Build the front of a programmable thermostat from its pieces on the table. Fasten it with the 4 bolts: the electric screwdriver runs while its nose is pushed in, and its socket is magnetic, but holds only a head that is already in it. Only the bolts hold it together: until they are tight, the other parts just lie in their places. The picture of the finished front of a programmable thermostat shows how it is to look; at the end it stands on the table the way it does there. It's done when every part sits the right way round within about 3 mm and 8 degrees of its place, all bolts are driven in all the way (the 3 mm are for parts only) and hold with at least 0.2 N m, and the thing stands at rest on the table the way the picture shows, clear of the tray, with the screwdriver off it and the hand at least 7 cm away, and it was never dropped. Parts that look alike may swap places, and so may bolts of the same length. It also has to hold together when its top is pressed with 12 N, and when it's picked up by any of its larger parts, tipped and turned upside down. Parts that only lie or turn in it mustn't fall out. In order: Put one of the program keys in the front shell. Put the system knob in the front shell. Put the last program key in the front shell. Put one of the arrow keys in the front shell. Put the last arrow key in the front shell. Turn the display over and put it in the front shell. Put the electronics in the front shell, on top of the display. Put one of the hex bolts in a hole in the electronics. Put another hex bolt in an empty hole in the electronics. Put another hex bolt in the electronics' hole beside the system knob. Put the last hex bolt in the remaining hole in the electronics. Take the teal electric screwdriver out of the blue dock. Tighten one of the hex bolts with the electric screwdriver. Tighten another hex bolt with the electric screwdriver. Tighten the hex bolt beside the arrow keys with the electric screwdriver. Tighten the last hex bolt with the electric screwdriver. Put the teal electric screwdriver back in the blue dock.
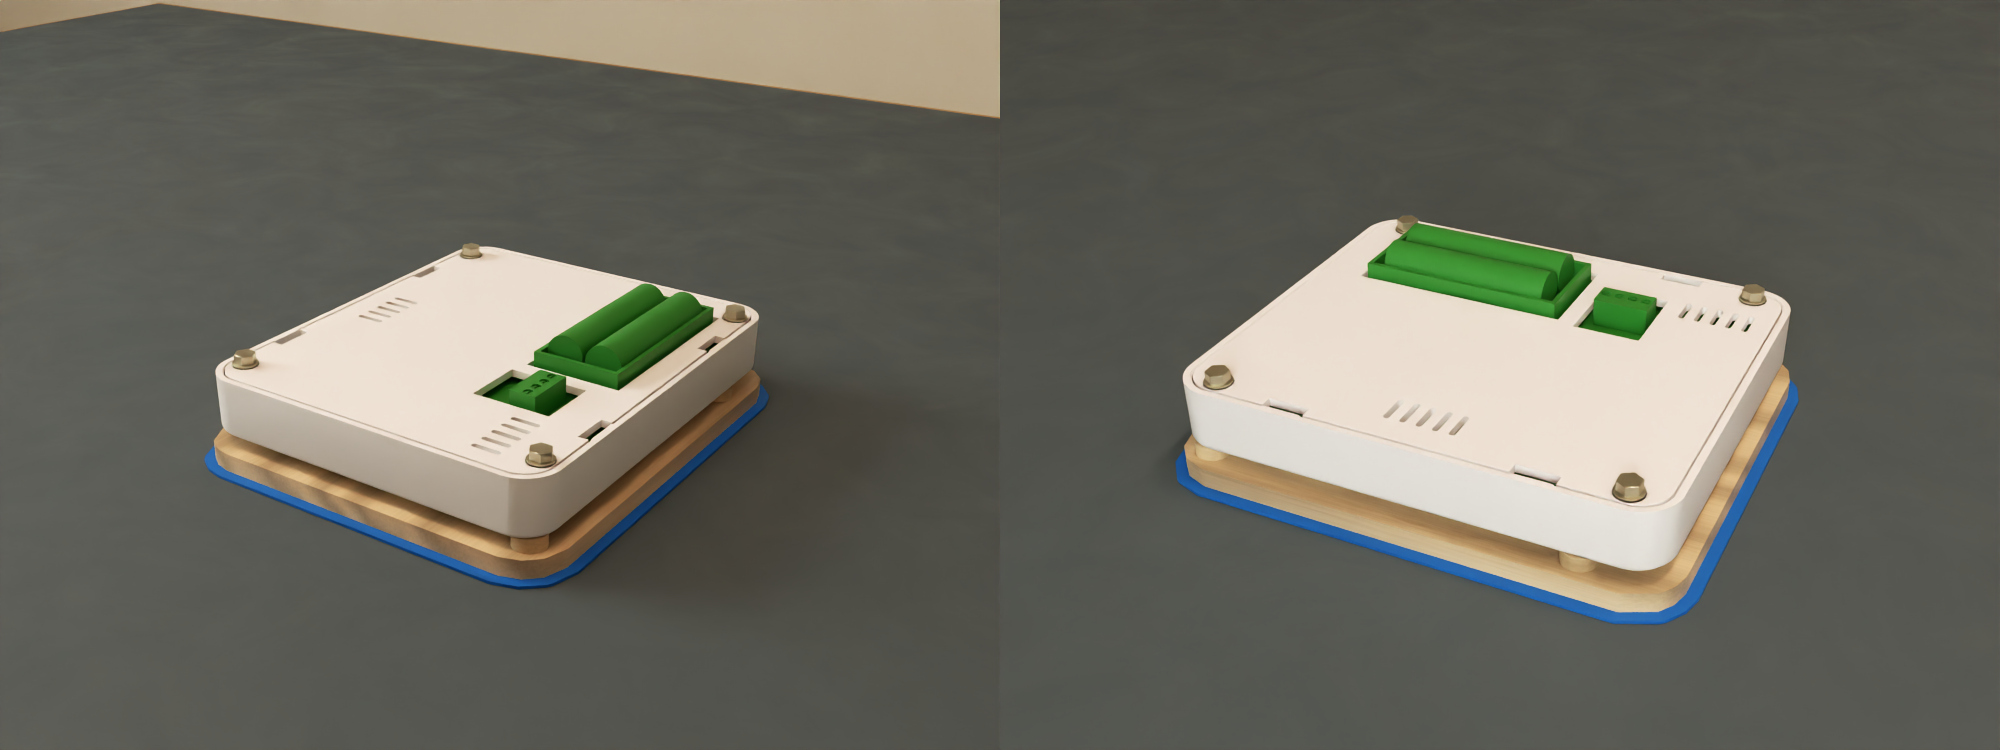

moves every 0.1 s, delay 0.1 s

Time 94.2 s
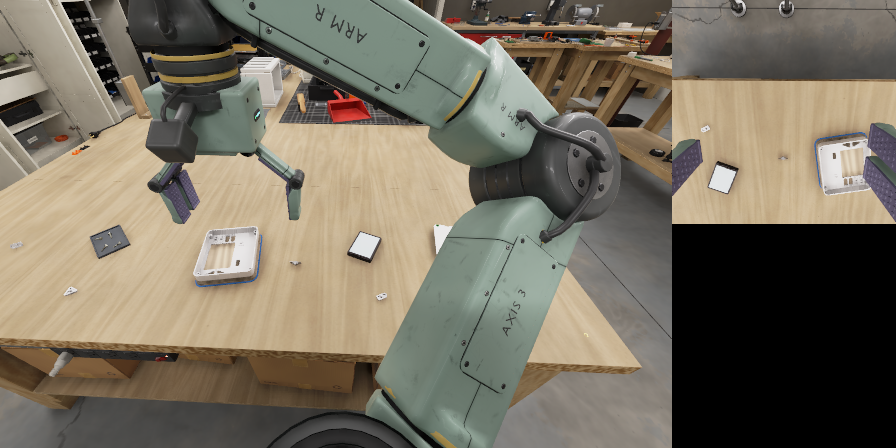C541 R471553316500600500400500504120e549536310

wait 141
R503504502500500500460
R509512505500499500460
R516521509500497500460e518514494
R523528513500496500460e527513485
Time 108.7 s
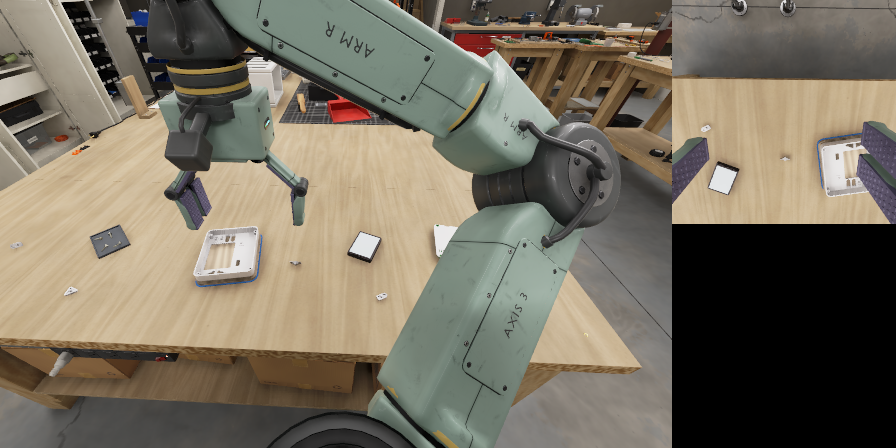C541 R473557317500600500400500503108e551538310

R528533514500496500460e532511476
R530535515500495500460e532510472
R530533515500495500465e529512474
R530533516500495500500e526513475
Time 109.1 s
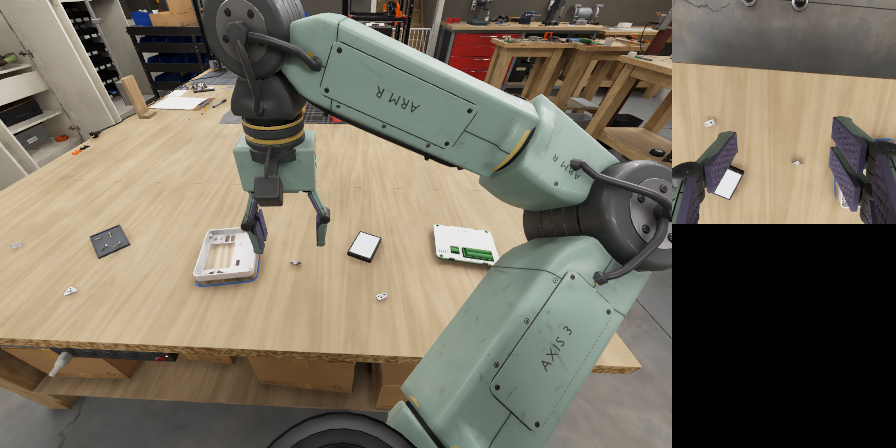C541 R485571323500600499400500496071e563543302

R530534516501495500500e523513476
R530537516501496500500e521512475
R530537516500496500500e519510476
R530536516500495500500
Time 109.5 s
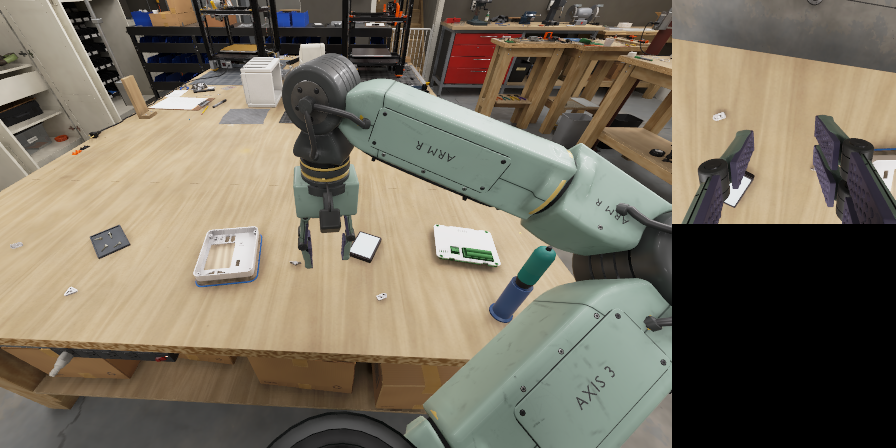C541 R497586330499600500401499489050e574549291

R530535516501495500500e514516482
R529535516501495500500e511508480
R530534516501496499500
R530534516500496500500
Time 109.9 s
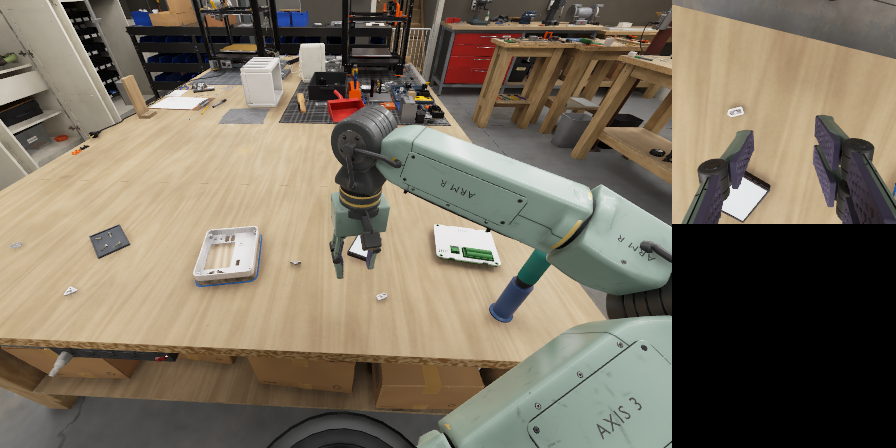C541 R510601337499600500402499482050e580555283

R530535516500495500500
R528534514501495499500
R524530512501496499500
R519522510501497500500
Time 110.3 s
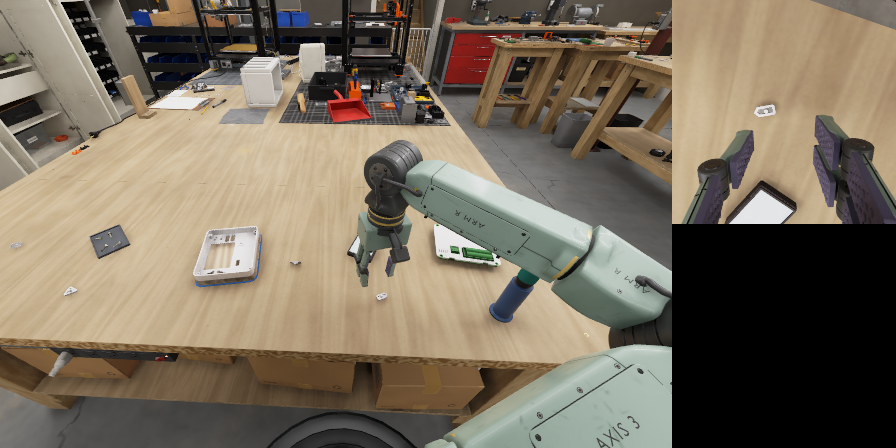C542 R521614343499600499403499476050e584564279

R513514506
R505506502
hold
hold
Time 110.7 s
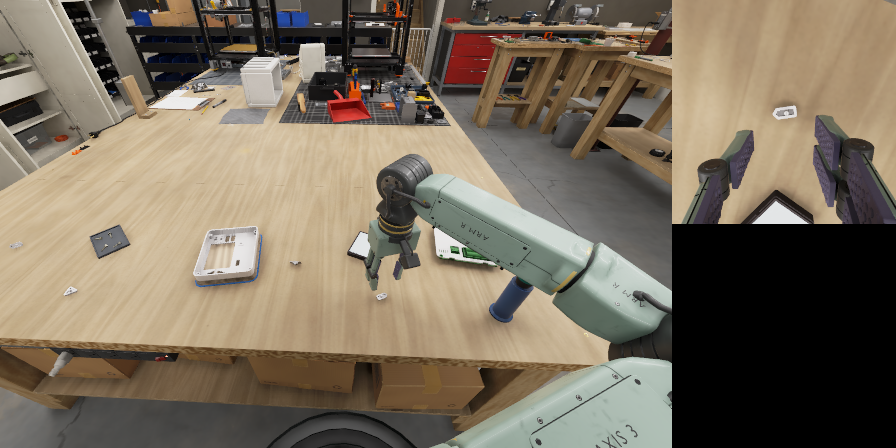C541 R527621346499600500404499473050e586569277

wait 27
R500501500500500500460
R500508499
R499517498
R499521498
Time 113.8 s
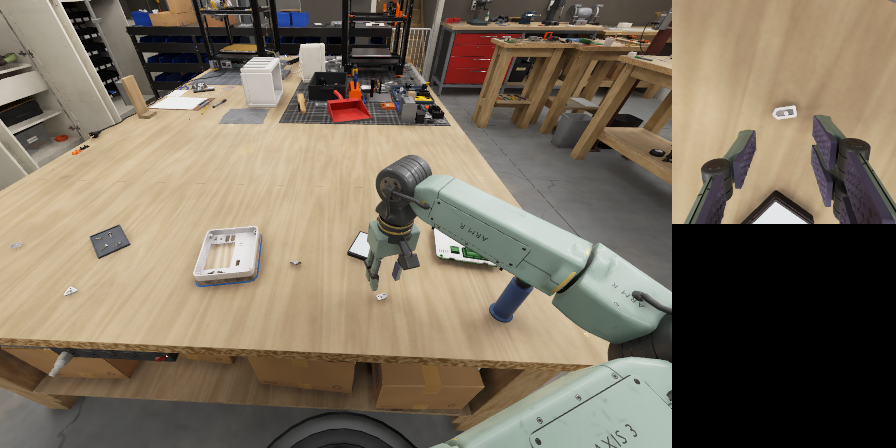C541 R527622345499600500404499473042e586570277

R499521498499500500500
R499517500
R498513501
R499507500
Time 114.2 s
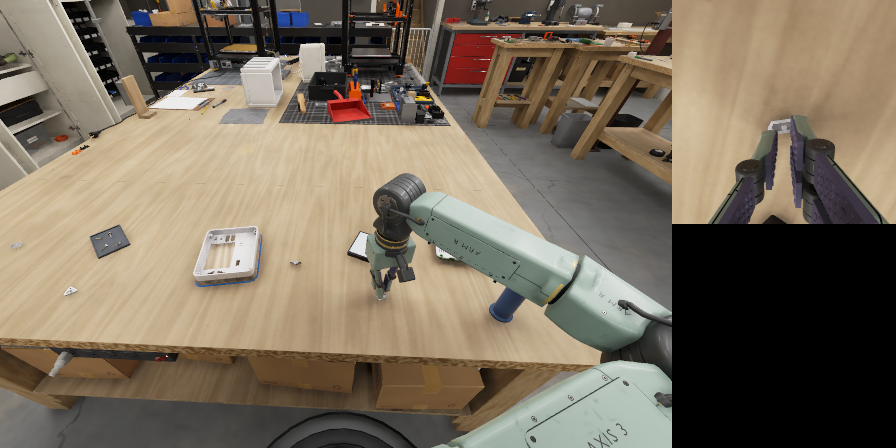C541 R526631345499600499404499473009e586574277

hold
R500500500
hold
hold
hold
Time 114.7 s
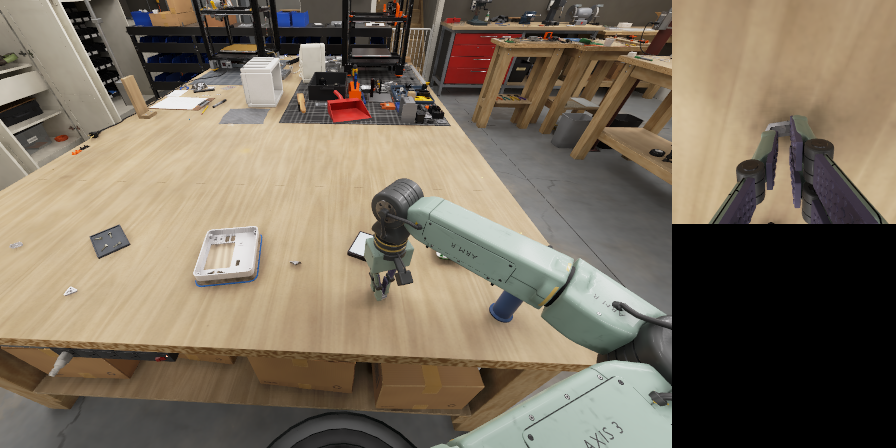C541 R526632345499600500404499474009e586574278

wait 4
R501501500
R501502499
R501503499
R500504500
R500504500
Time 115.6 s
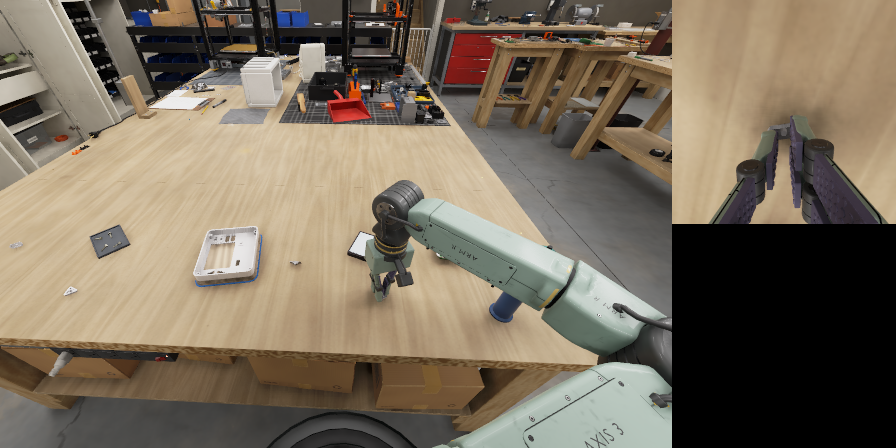C541 R526633345499600500404499474009e586575277

R500504500501500499500
hold
R501502500500500500497
hold
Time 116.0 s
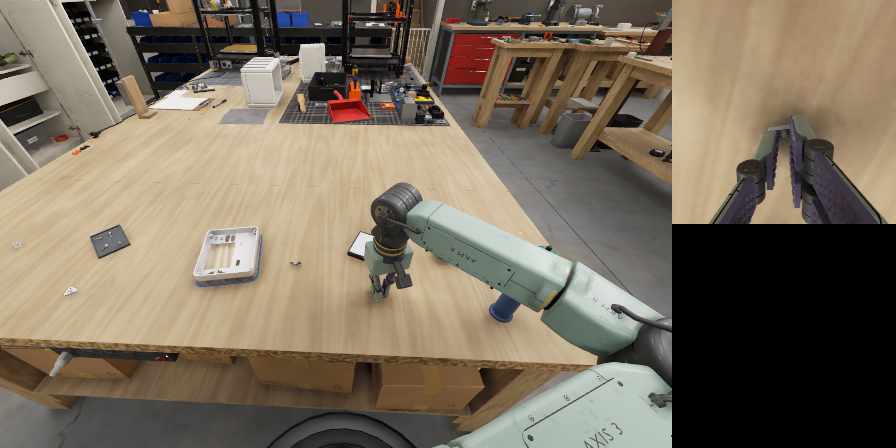C541 R526634345500600500404500474009e586575277

R501502500500500500495
R500502500500500500495
hold
hold
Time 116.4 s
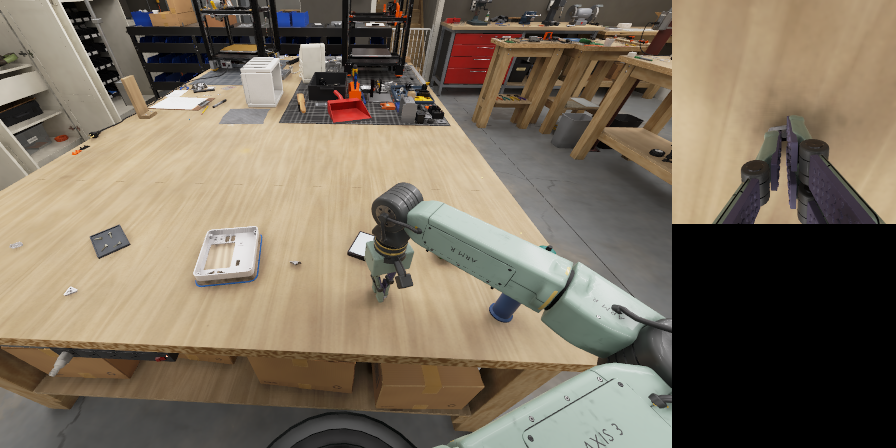C541 R526634345500600500404500474004e586575277

hold
hold
hold
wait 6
R500496500
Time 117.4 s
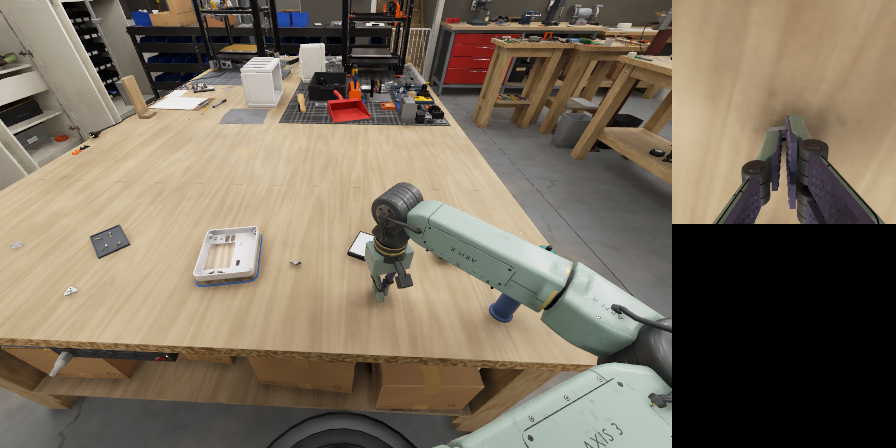C541 R526634345500600500404500474003e586575277

R500486500
R497474502500502500500
R490466505500506500500
R479470510500511500500
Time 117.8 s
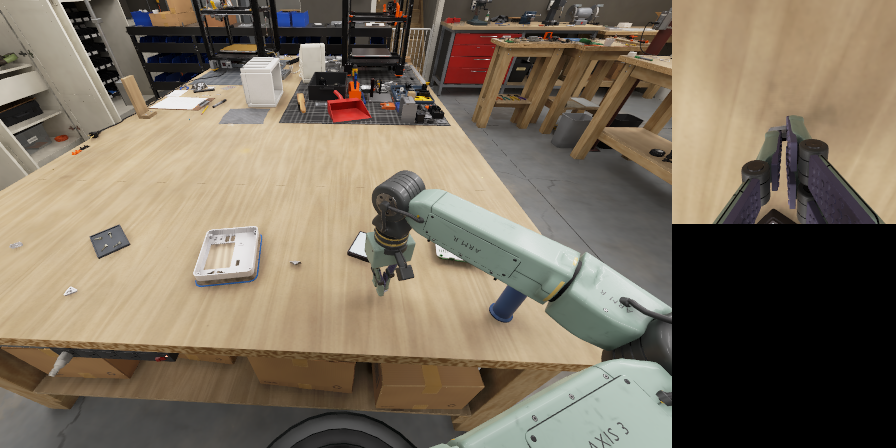C541 R525627345500600500403500476003e586572277

R466483515500518500500
R456495519500522500500
R453499521500524500500
R453499521500524500500
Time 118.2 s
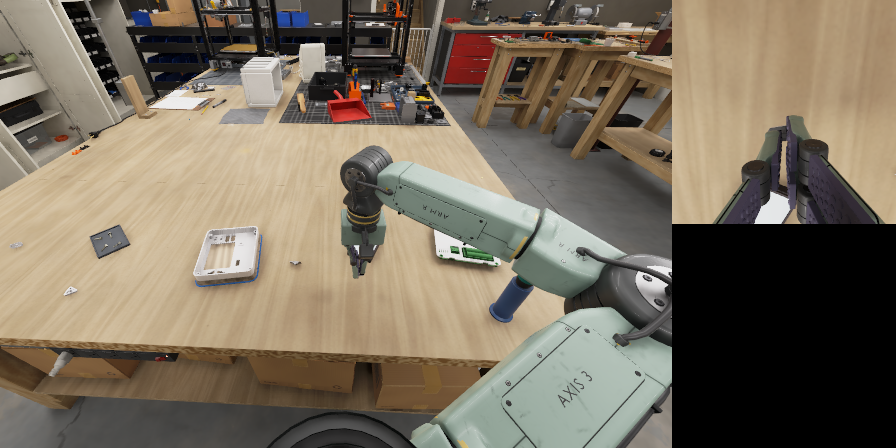C542 R510620352500600500400500502003e579565290

R454498520500524501500
R454498519501525501500
R454498520501525500500
R454498521501525500500
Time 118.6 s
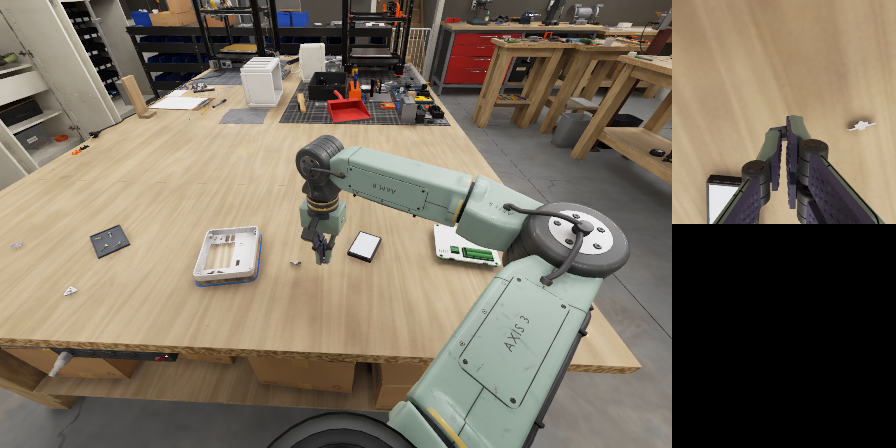C542 R490619360500600499408500538003e566561307

R454499521501524500500
R454499521501524501500
R453499520501525500500
R453499520501525500500
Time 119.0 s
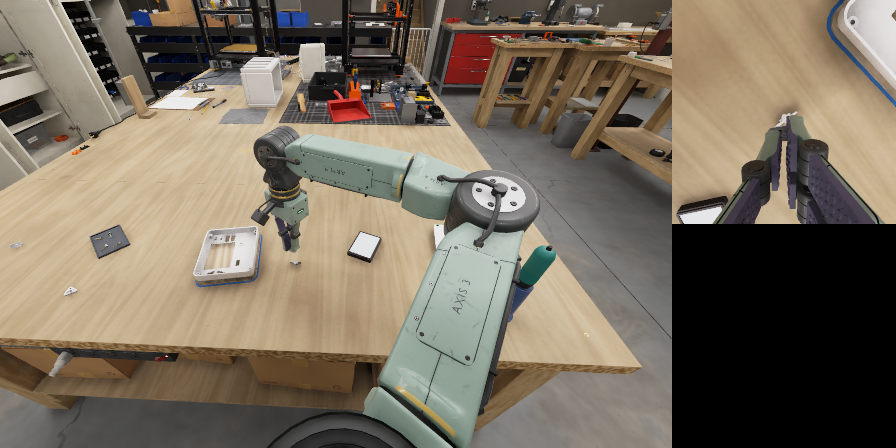C542 R471619369500600499427501568003e550558321

R452500520500524500500
R452500521500524501500
R454500521501524500500
R454500521502525500500
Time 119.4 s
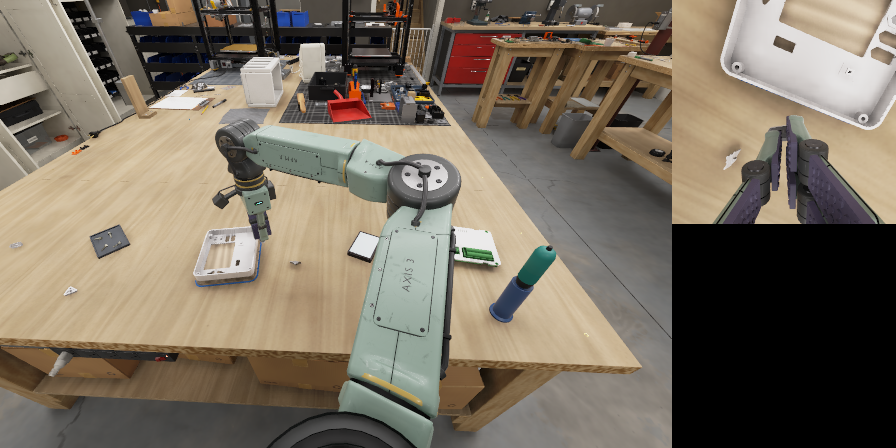C542 R450619378500600498456502590003e530558331

R454500521501525500500
R456500520501523501500
R460503518501521501500
R468508514501517500500
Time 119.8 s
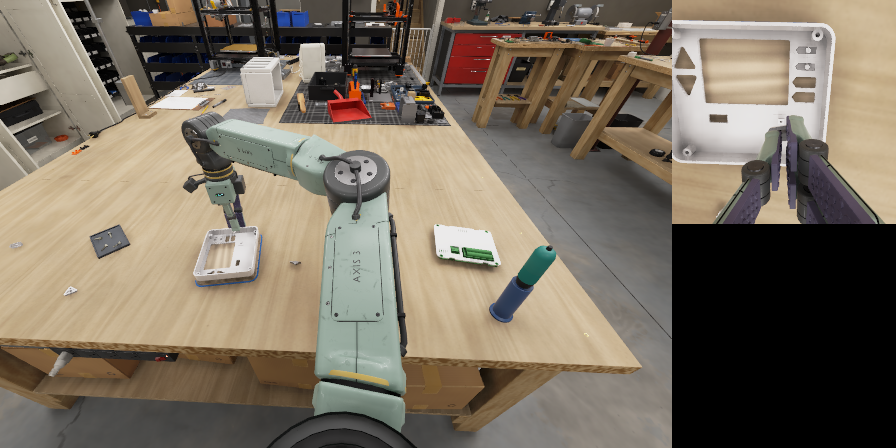C542 R431619386500600498489502599003e508559336

R482514509501511500500
R493514505
R500508502
R501503500500500500500
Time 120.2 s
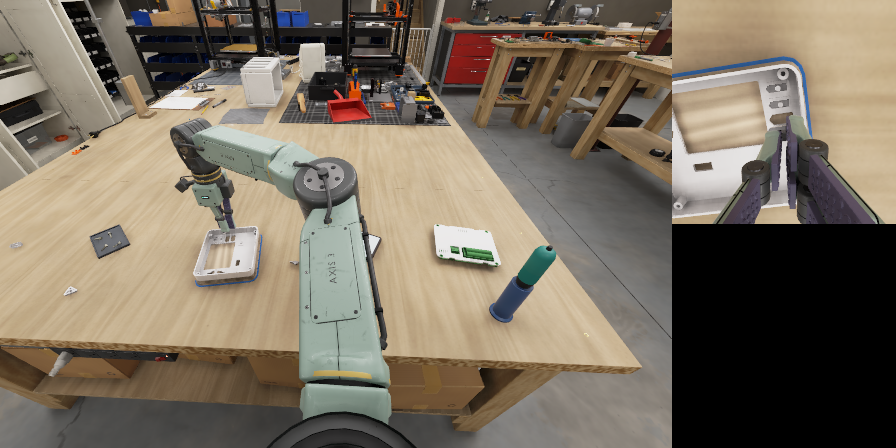C542 R424624389500600499503501600003e497562336

hold
hold
R500500500
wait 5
R500501500
R500503500
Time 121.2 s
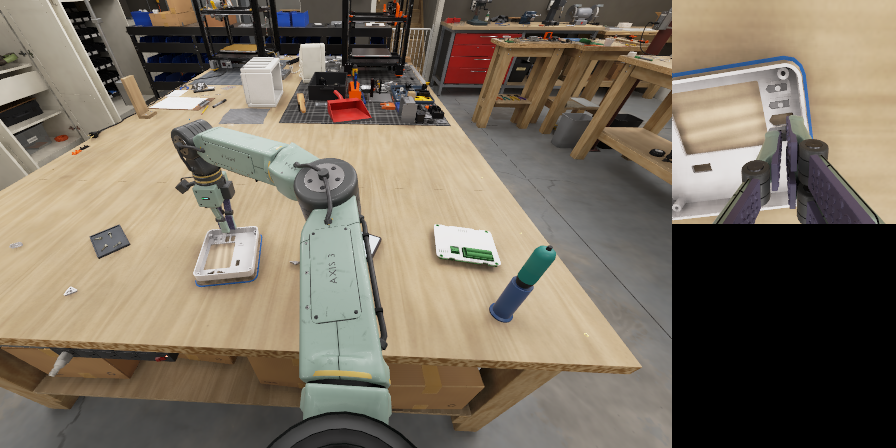C542 R424624389500600499503501600003e497563337

R500504499
R500505499
R499505499
R499505499
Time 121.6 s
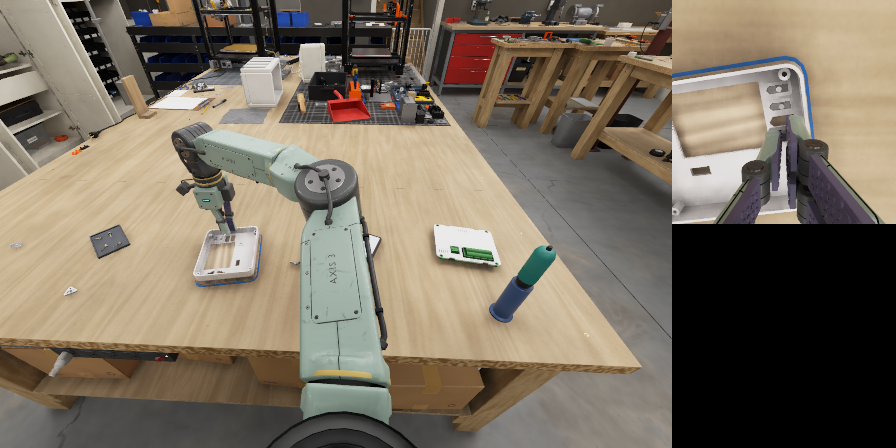C542 R424625389500600499503501600003e497563337

R499504499501500500500
R499505499
R500505499
R500505500
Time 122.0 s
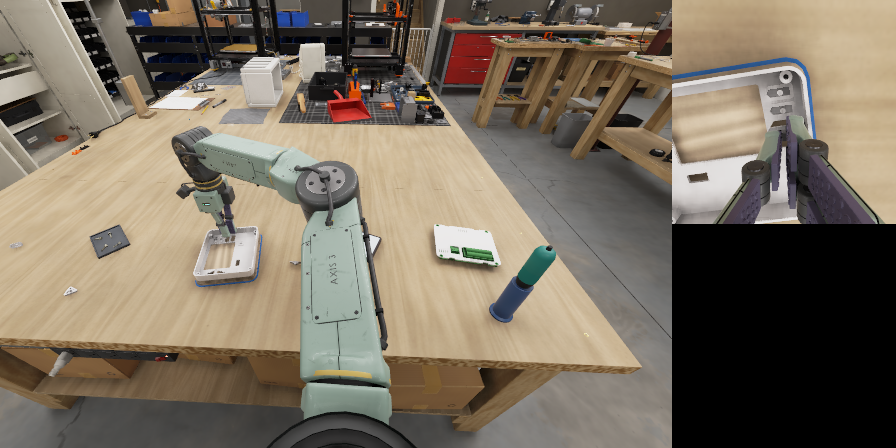C541 R424627389500600500503500600003e497564337

R500504501
R500504501
R500504501
R500504501
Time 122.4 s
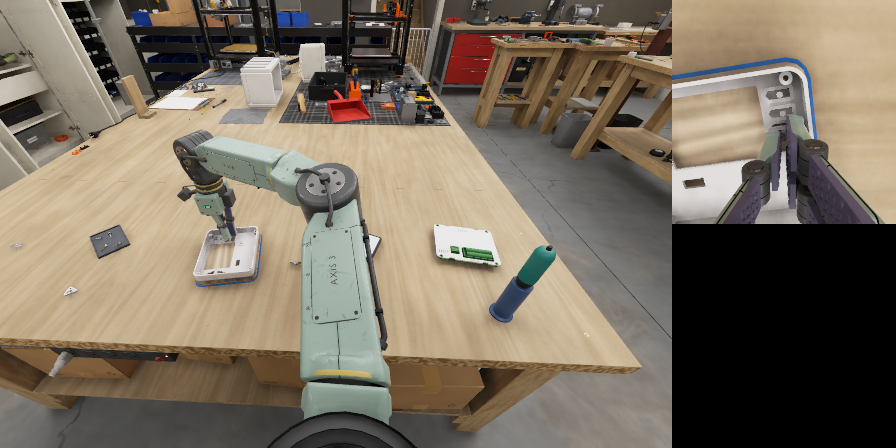C542 R424629389500600499503501600003e498565337

R500503501
hold
R500500499
R501500499
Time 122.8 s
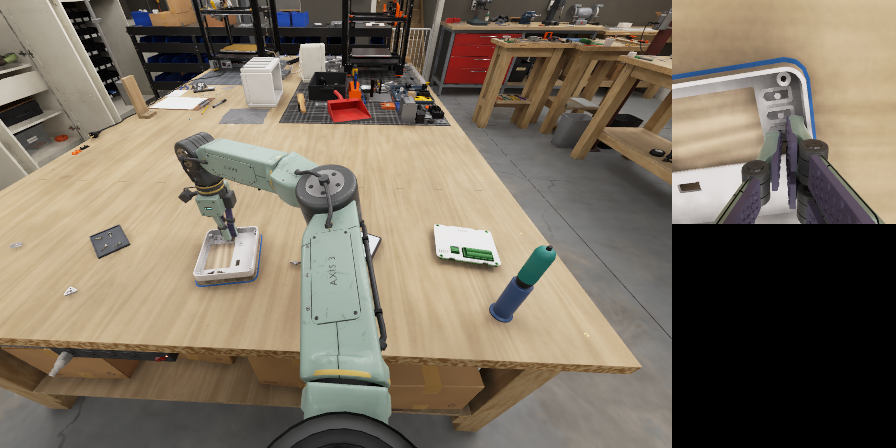C541 R424631389500600499503501600003e497566337

hold
hold
hold
R499501500
R499502500
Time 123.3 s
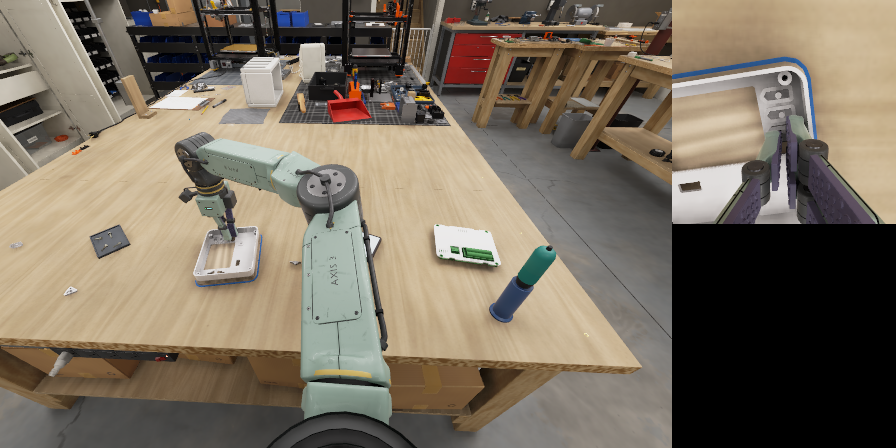C542 R424631389500600500503500600003e498565337

R500502500
R501502500
R500501499
hold
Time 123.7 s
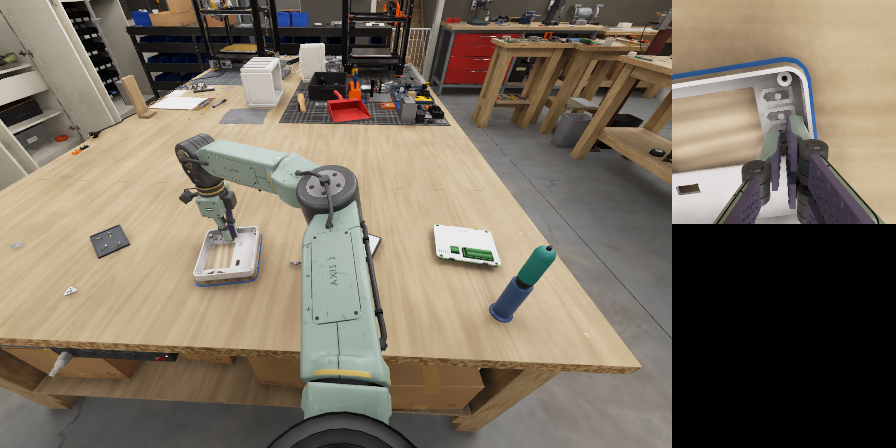C541 R424631389500600500503500600003e498566337

R500501500
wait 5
R501501500500501500514
R501501500500501500503
hold
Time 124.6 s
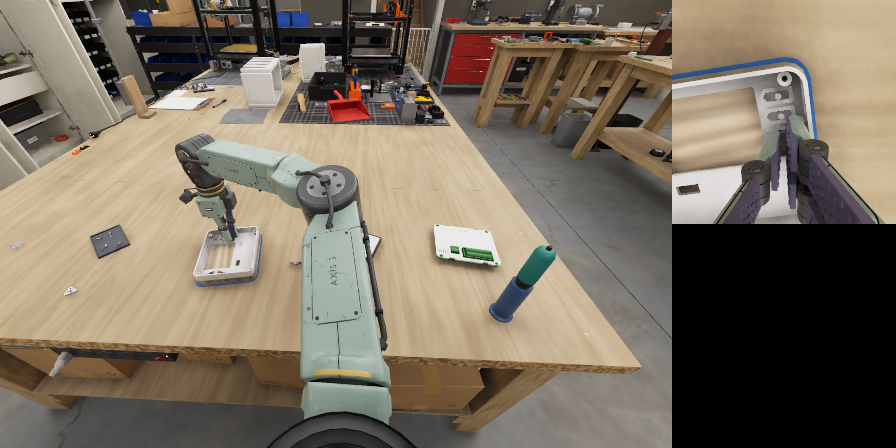C541 R424631389500600500503500600006e498566337

hold
hold
hold
hold
hold
